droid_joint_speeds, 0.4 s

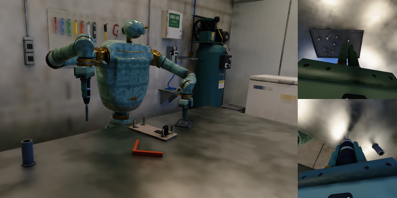R joints 84 75 -59 88 135 -134 16, 466 -511 256, 0 0 -100, 71 -70 0, 33. L joints 70 36 -78 98 99 -105 107, 484 167 39, 0 0 -100, -24 97 0, 5. Torso joints 283. Base. Camera 1353 -945 447, -72 66 -21, 67 75 4

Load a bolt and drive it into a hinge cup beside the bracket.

[0.00, 0.00, 0.00, 0.00, 0.00, 0.00, 0.00, 1.00, -0.09, -0.02, 0.00, -0.08, -0.12, 0.09, -0.10, 0.93, 0.000, 0.000, 0.000, 0.000]
